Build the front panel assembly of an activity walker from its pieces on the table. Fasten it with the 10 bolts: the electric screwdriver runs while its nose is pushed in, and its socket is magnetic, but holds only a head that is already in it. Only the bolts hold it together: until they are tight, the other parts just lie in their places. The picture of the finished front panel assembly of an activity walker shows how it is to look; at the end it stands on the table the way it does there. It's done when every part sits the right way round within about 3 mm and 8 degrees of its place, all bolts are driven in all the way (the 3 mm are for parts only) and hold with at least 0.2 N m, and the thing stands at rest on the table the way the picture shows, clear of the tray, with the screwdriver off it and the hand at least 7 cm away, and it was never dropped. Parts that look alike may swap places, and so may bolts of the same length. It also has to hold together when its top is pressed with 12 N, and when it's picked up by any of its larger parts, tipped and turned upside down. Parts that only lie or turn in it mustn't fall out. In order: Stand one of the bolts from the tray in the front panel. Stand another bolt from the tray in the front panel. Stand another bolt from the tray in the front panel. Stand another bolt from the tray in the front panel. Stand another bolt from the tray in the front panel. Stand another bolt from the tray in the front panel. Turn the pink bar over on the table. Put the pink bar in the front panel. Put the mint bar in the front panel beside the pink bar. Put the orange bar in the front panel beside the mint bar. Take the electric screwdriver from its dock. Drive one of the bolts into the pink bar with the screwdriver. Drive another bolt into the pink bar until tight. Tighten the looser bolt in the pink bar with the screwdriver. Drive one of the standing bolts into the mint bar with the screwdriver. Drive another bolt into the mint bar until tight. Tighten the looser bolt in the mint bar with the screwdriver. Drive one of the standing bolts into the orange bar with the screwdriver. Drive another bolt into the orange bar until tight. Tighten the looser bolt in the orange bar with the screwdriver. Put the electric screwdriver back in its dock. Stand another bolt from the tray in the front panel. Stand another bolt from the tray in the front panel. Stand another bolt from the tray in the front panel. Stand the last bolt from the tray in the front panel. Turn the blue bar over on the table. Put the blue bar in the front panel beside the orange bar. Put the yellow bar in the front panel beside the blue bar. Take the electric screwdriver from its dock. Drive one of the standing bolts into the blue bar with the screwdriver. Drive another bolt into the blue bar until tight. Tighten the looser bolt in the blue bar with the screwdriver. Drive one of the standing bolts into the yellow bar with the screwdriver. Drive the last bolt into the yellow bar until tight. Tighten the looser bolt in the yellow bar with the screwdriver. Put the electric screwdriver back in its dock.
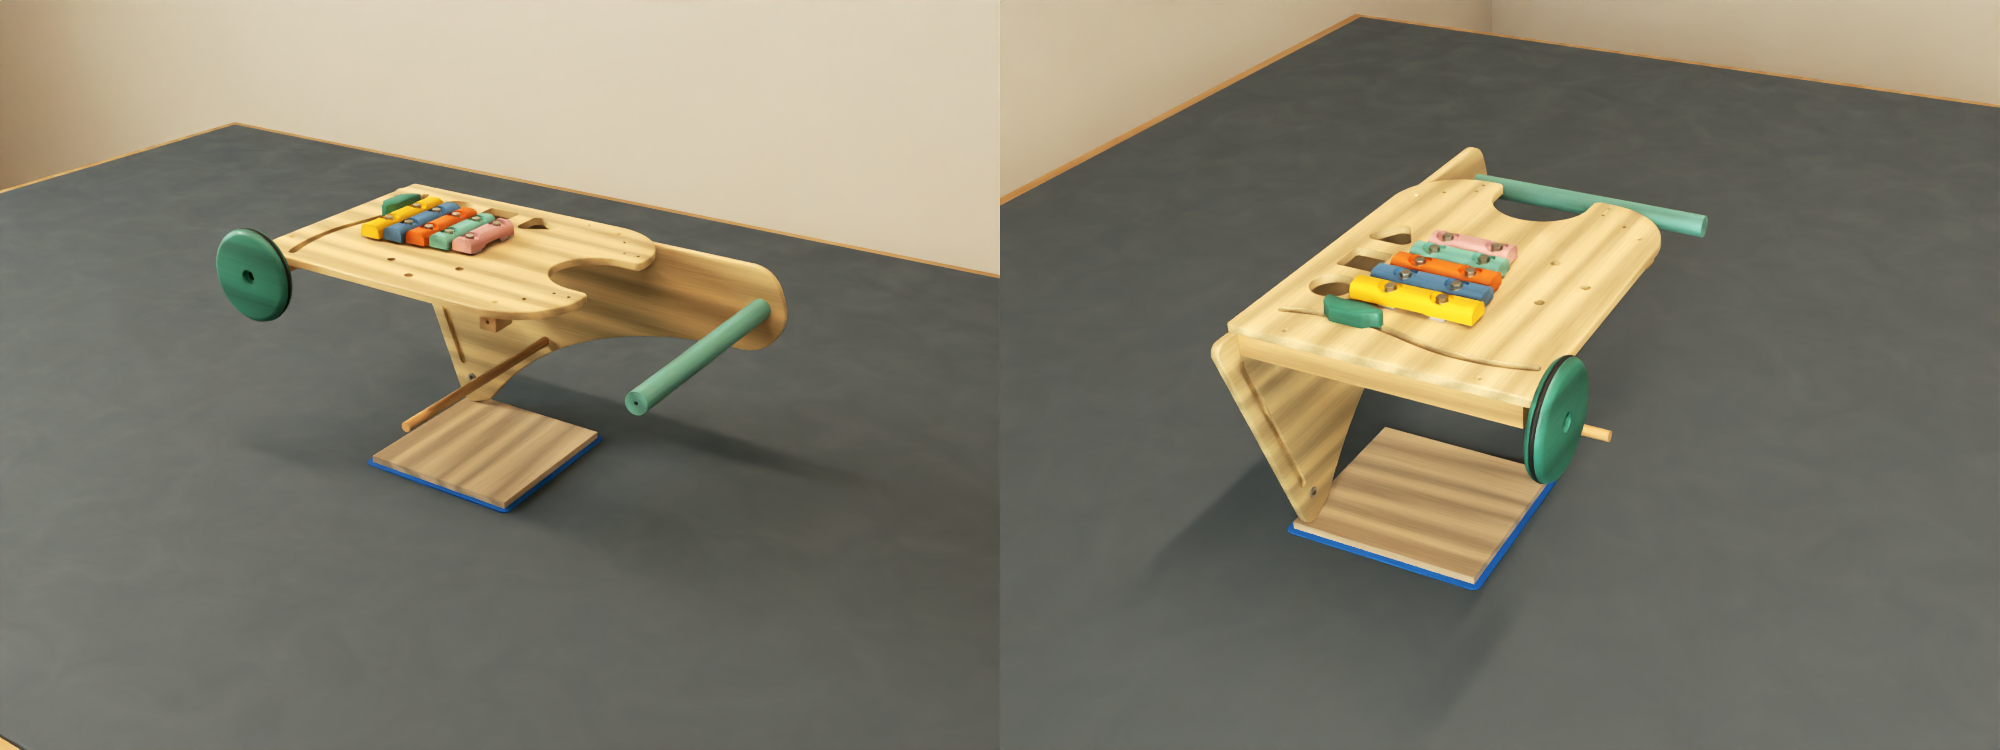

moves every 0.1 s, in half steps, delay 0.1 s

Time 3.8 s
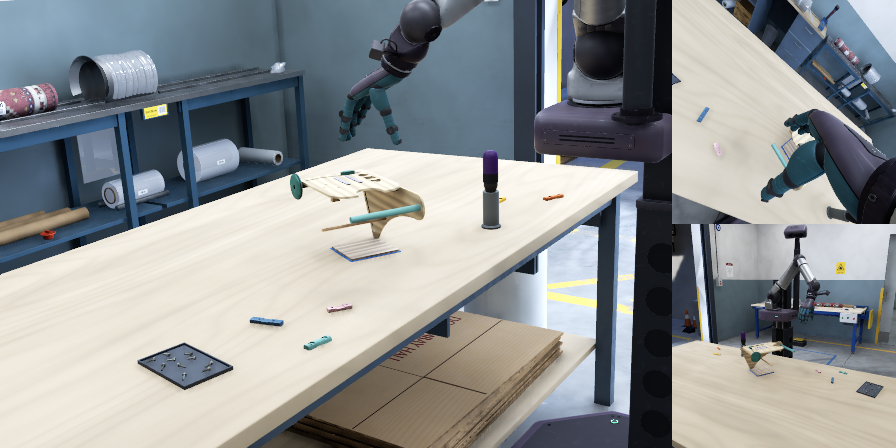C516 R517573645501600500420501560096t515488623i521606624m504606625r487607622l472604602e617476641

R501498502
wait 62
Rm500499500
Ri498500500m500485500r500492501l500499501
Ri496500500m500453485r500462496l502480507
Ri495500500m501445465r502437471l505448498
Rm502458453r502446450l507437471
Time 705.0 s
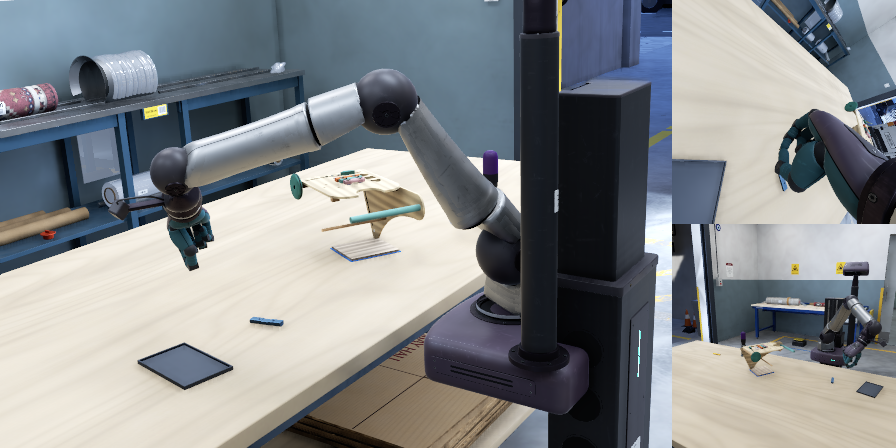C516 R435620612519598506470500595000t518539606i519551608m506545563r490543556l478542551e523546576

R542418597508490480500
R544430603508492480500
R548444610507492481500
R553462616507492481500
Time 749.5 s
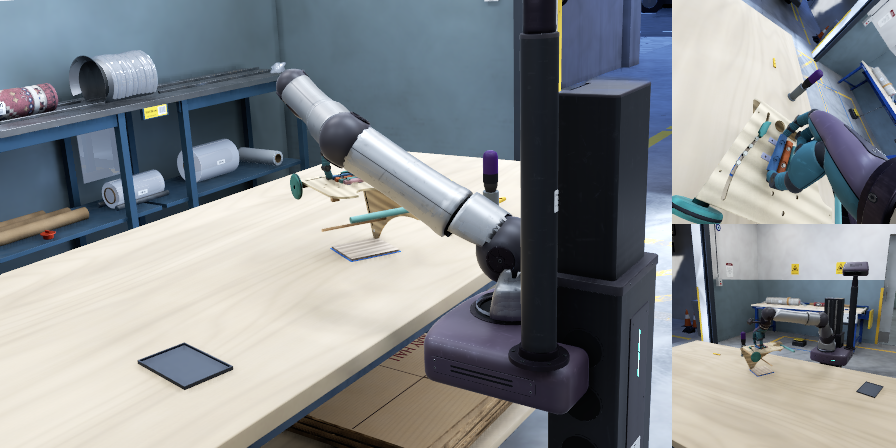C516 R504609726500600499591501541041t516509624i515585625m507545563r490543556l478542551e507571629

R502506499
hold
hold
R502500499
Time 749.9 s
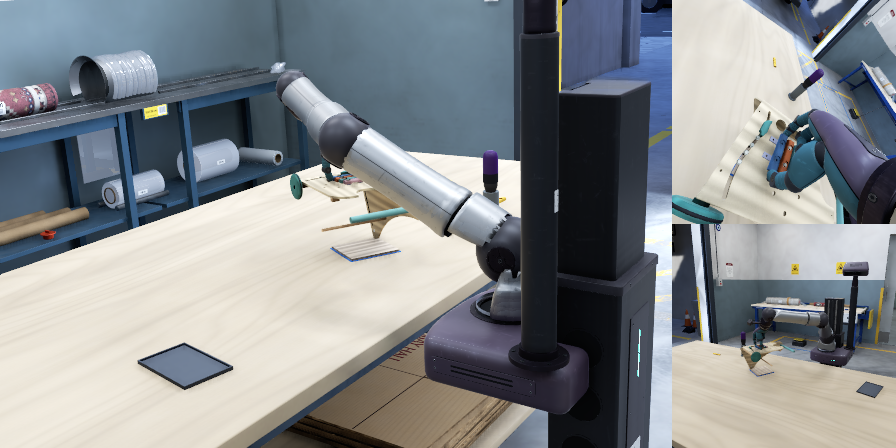C516 R504609726500600500591500541039t516510624i515584625m507545563r489543556l478542551e507571629

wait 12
R503500501t499502500i500498500
R503498501t500501500i500499500
Rt500498500i500502501
Rt500496501i500504502
hold
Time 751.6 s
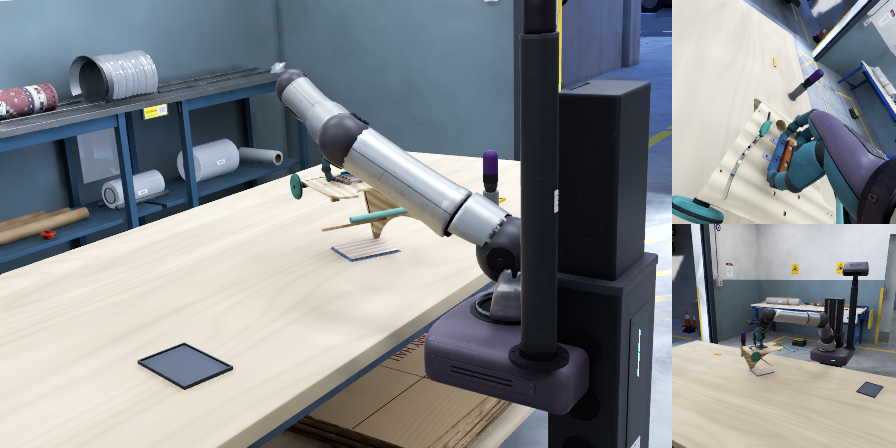C516 R504609726500600499591501541041t516509624i515585625m507545563r489543556l478542551e507571629

Rt500497501i500504501m500500501r500499501l500500501
Ri500503500
Rr500500501
Ri500502500
hold
R502498499i500501500
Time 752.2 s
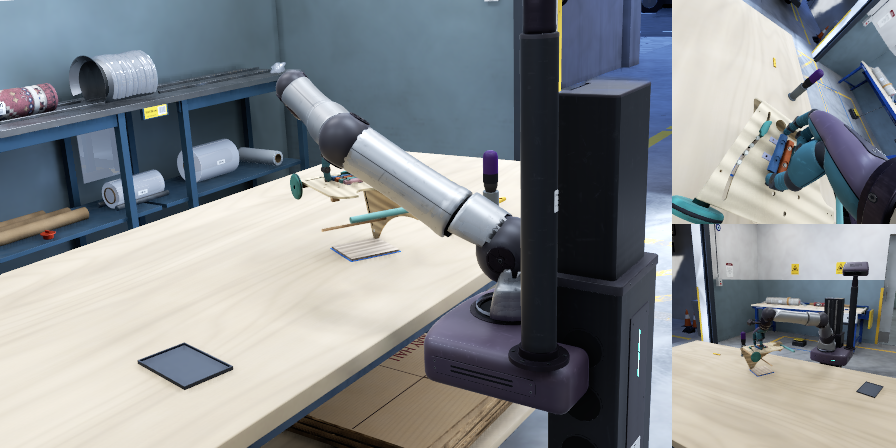C516 R504609726500600499591500541047t515505625i515590627m507545564r489543557l478542552e507571629

R502496499i500500499
R502490499
R503482498t500498500i500501500m500499503r500499503l500499502
R503472498t500496500i500503500m500499507r500499505l500499504
R504464499t500495500i500503500m500499507r500499505l500498505
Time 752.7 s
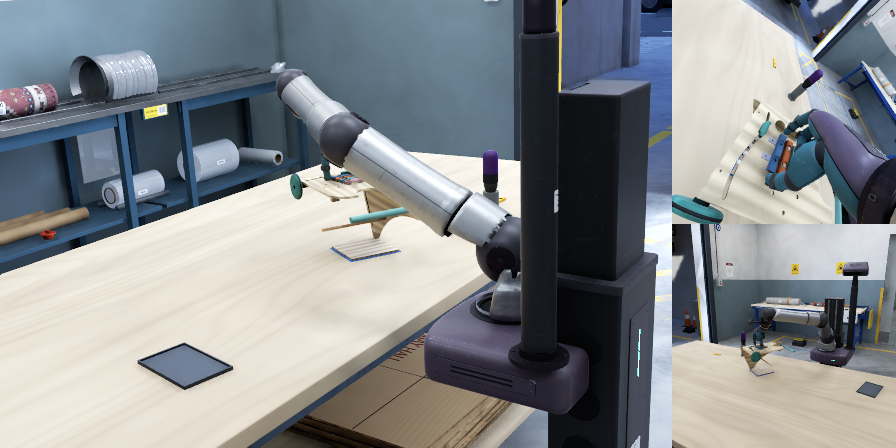C516 R504608726500600499591501541048t515505625i515590626m507545564r489543557l478541553e507571629

R503466501m500500506r500499505l500499504
R503478501i500502499m500500504r501499504l500499503
R502490499t500499500r501499503
R502496499r500499502l500500502
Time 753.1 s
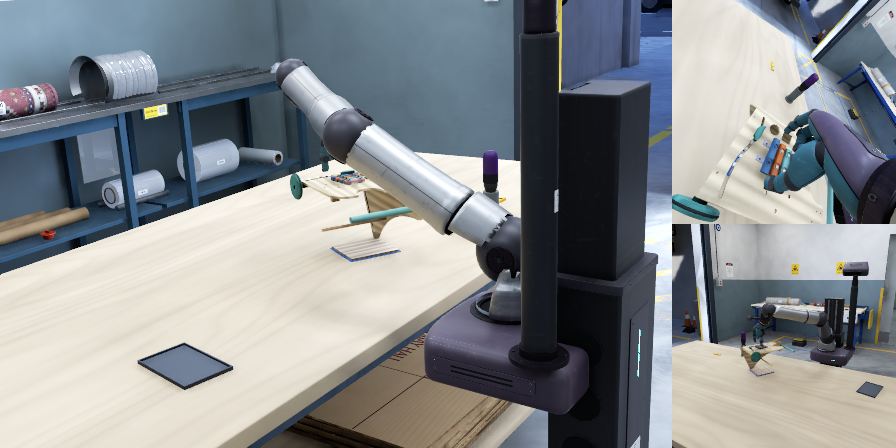C516 R504603726500600499591500541053t515500625i515593626m507544572r490541564l478539558e509570631

hold
hold
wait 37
Re507492503
Re517480503
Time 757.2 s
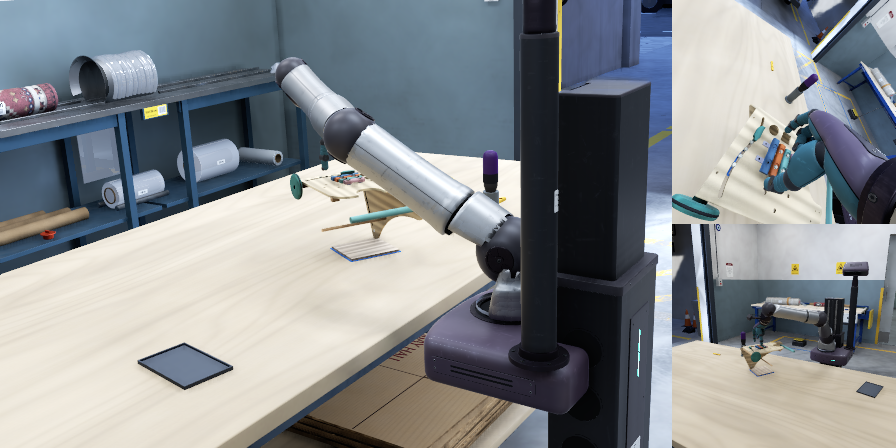C516 R504602726500600499591501541054t515500625i515594625m507544574r490540566l478539560e509570631

Re528470506
Re532468508
Re533468510
Re534470511
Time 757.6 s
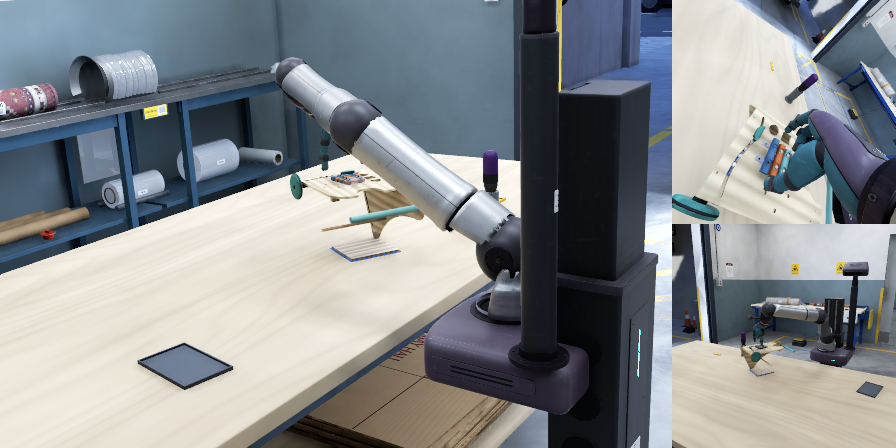C516 R504602726500600499591501541054t515500625i515594625m507544574r490540566l478539560e513565631

Re535472513
Re536476515
Re535480517
Re535482517
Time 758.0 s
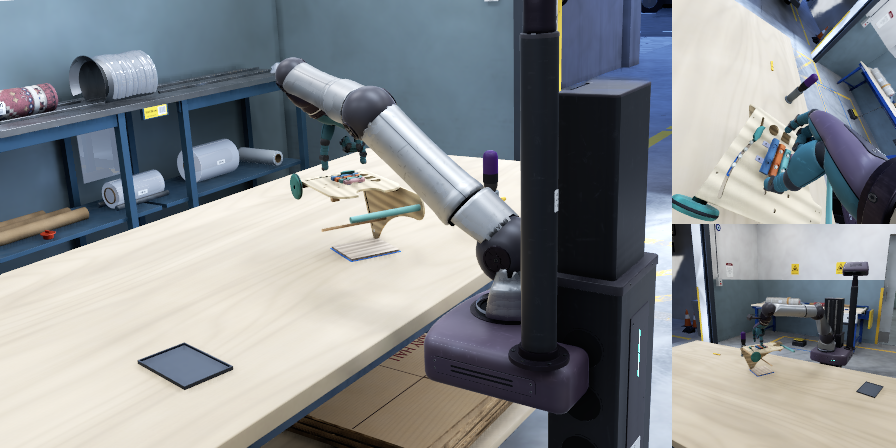C516 R504602726500600499591500541054t515500625i515594625m507544574r490540566l478539560e520559634

Re535484520
Re532486520
hold
hold
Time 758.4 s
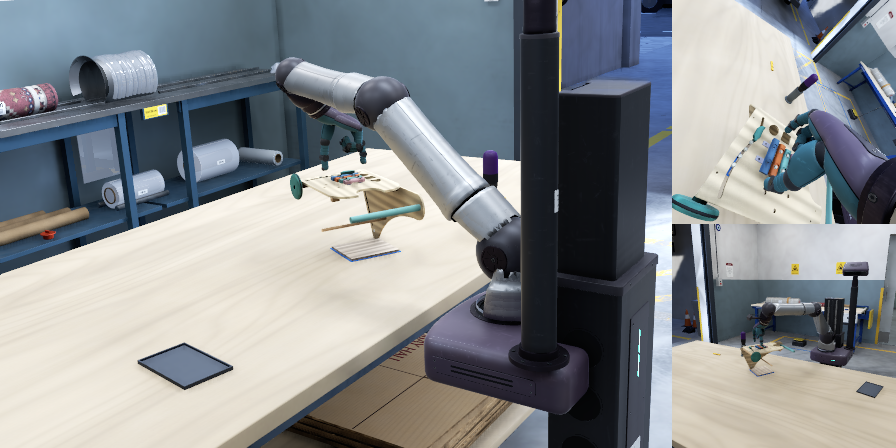C516 R504602726500600499591500541054t515500625i515594625m507544574r490540566l478539560e525557636

hold
hold
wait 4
B500498500
B500492500
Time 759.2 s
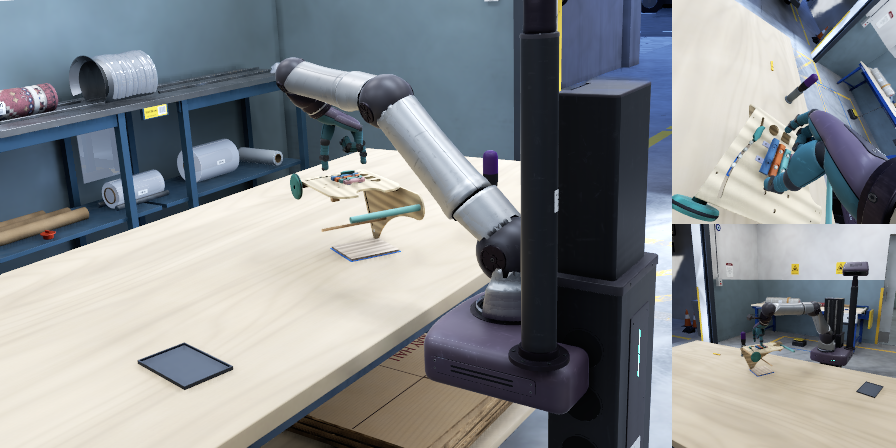C516 R504602726500600499591500541054t515500625i515594625m507544574r490540566l478539560e526556637

B500481500
B500469500
B500459501
B500450501
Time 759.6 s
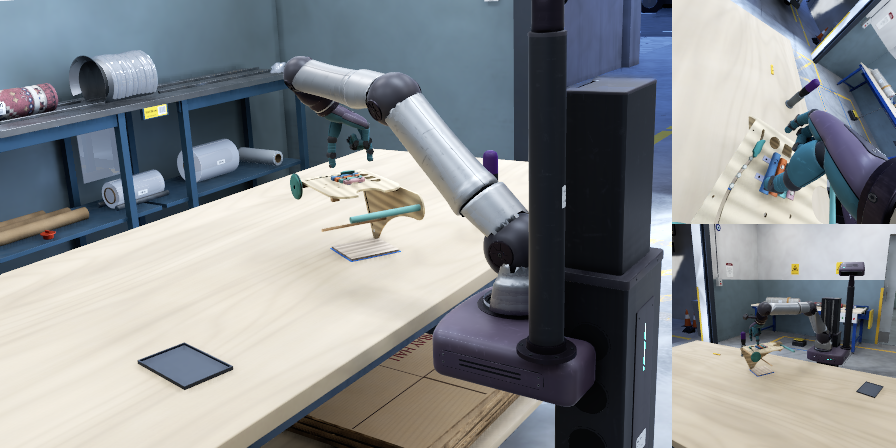C516 R510602733500600499591500541054t515500625i515594625m507544574r490540566l478539560e530556642

B500443501
B500437500
B500434500
B500432501
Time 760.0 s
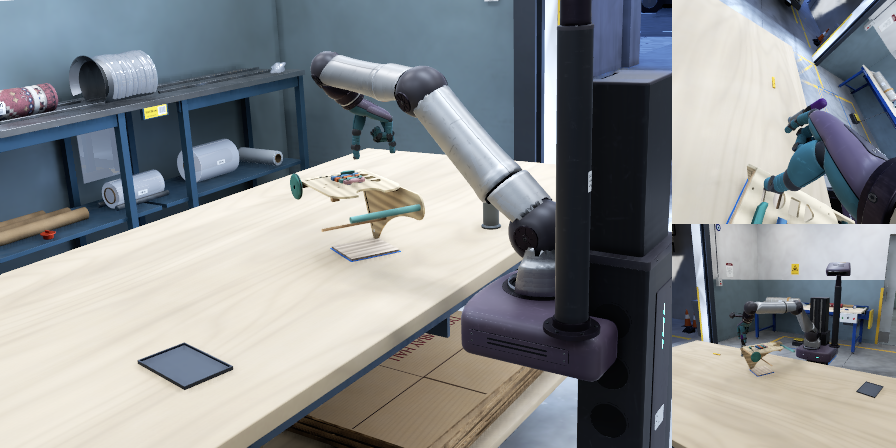C516 R525602753500600499591500541054t515500625i515594625m507544574r490540566l478539560e544556661

B501432501
B501435501
B500440500
B500446500
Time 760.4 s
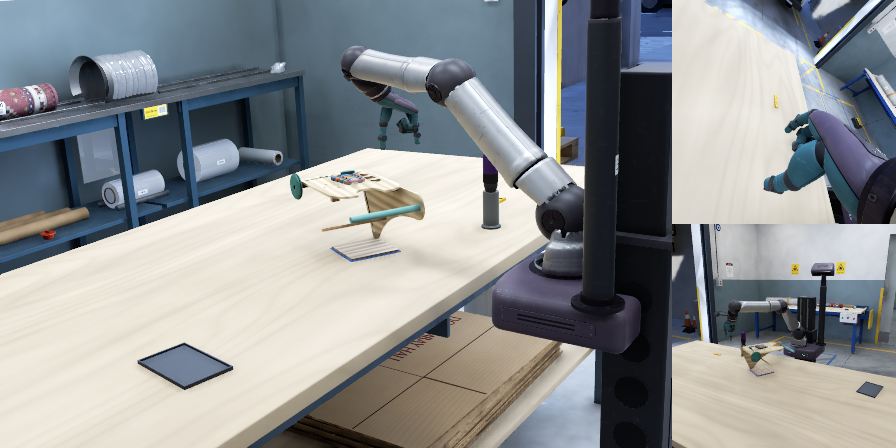C516 R541602776500600499591501541054t515500625i515594625m507544574r490540566l478539560e561556684

B500453500
B500462501
B500473501
B500485500
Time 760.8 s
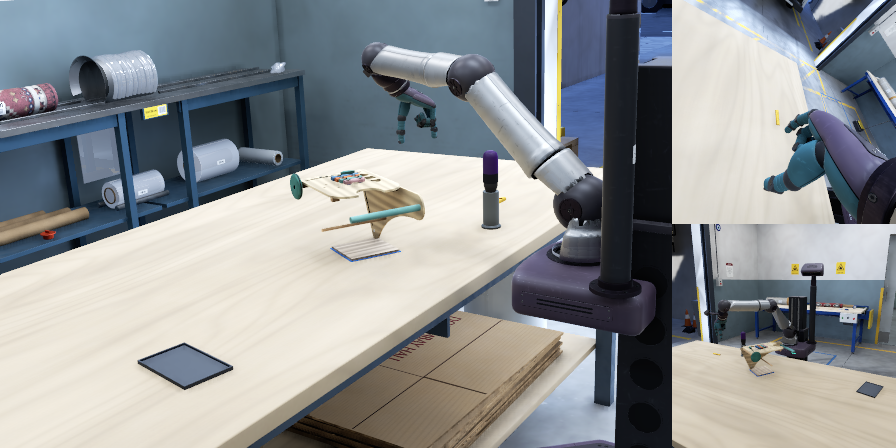C516 R553602792500600499591501541054t515500625i515594625m507544574r490540566l478539560e575556702

hold
hold
hold
hold
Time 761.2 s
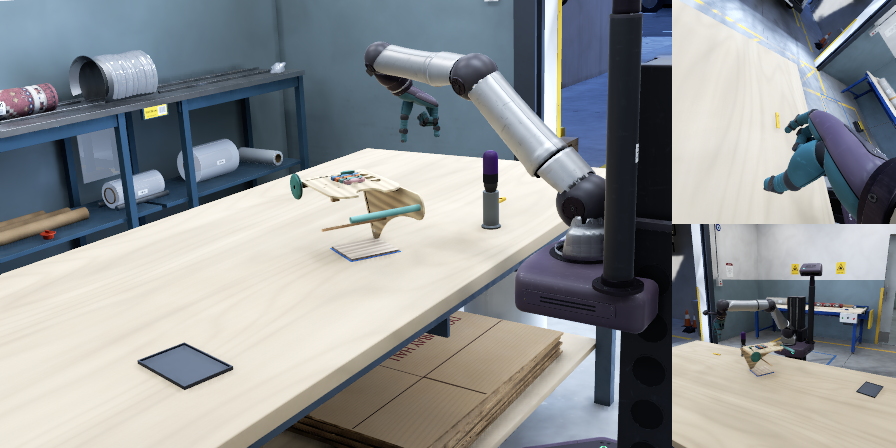C516 R554602792500600499591501541054t515500625i515594625m507544574r490540566l478539560e576556703

hold
hold
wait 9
R504500499
R520502501500498500500
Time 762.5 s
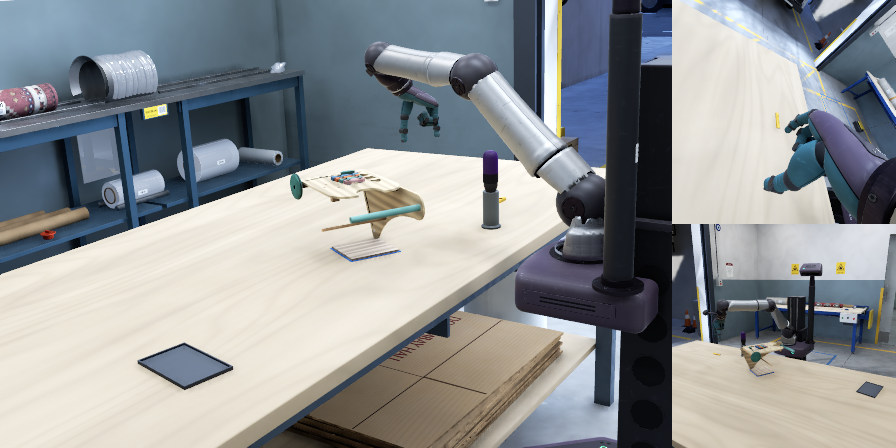C516 R554602792500600499591501541054t515500625i515594625m507544574r490540566l478539560e576556703

R541508504500494500500
R568524508500486500500
R586542510500480500500
R599556512500476500500
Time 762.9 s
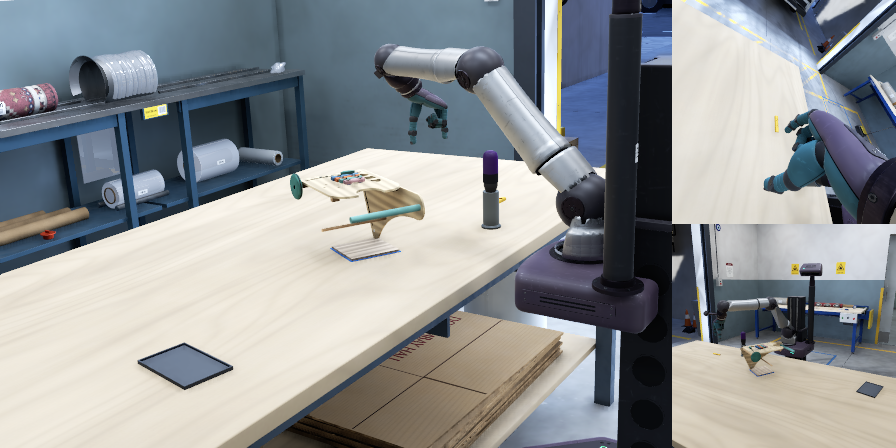C516 R563606794500600499588501547054t515500625i515594625m507544574r490540566l478539560e581551700

R604564513500474500500t500501499i500498500
R604566513500474500500t500503500i500494501l501500499
R604566513500474500500t500508501i500490501m500500497r500500497l501500497
R604564515501474502500t499500500i500501500m500500501r501500500l500499500
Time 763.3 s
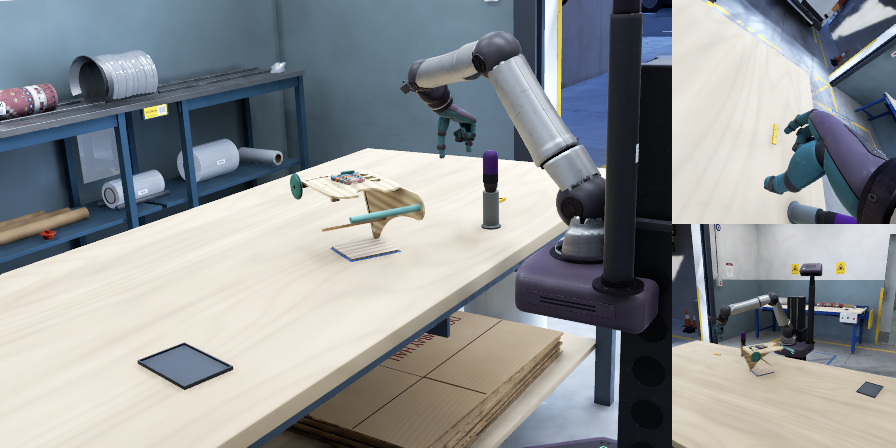C516 R579616796500600499581501559051t515502624i515591626m507544574r490540566l479539559e587545697

R602564517501476502500r500500501
R599562516503476501500t500496499l500500502
R593562513502476499500
R584558512502478499500
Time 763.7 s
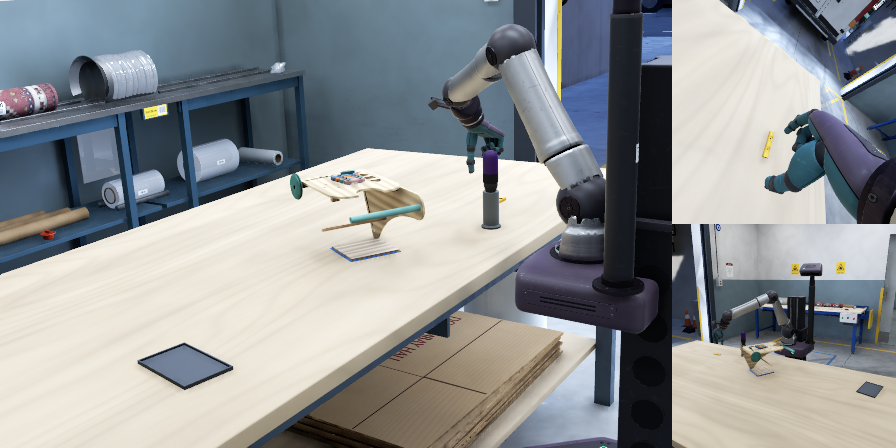C516 R598629799500600499570501571052t515501624i515593625m507543574r490540566l479539560e595542697

R573554509500480500500
R552550506500486500500
R533544502500490500500
R516532499
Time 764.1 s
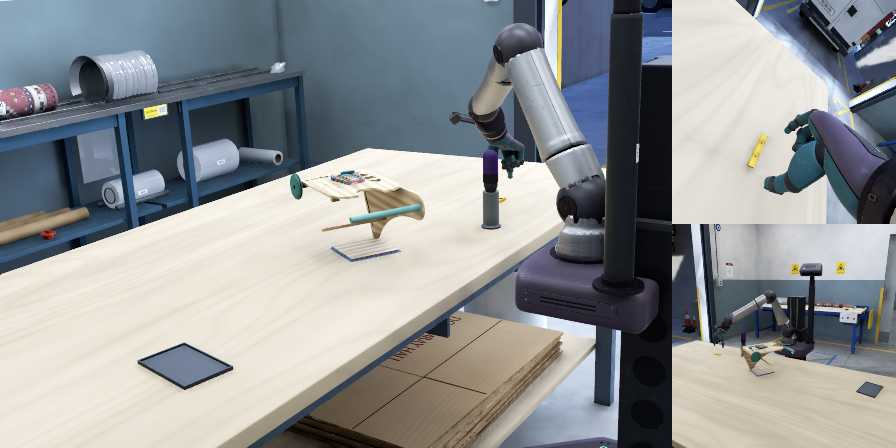C516 R608638801500600499563501578052t515501624i515593625m507544574r490540566l479539560e598543701

R509518499
R504508499
hold
hold
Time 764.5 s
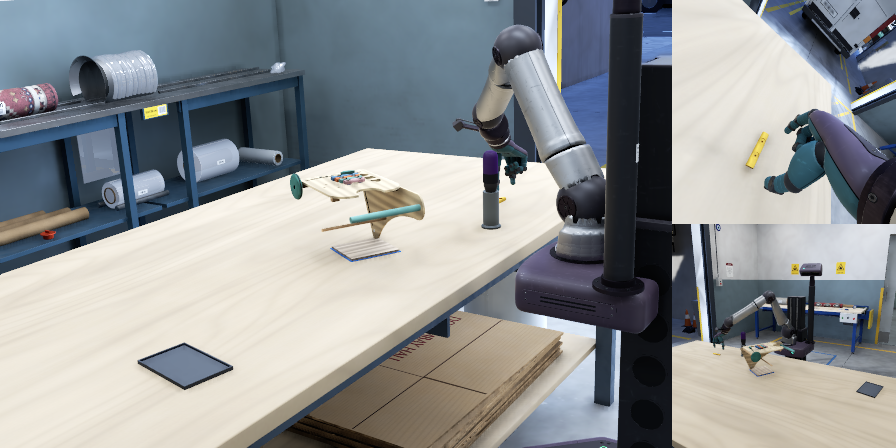C516 R609640801500600499562501578052t515501624i515593625m507544574r490540566l479539560e598543702

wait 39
R497504502
R488516510
R483522514503500501500
R486518512
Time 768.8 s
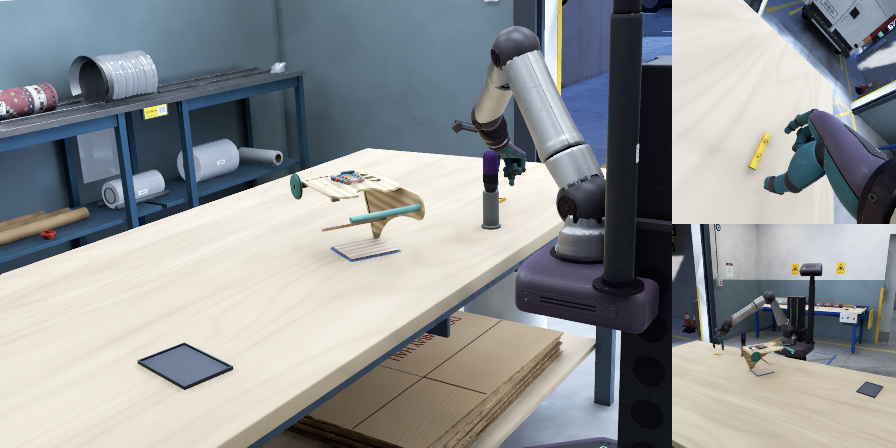C516 R607643802500600499562501578052t515501624i515593625m507544574r490540566l479539560e597545703

R493508507
hold
hold
hold
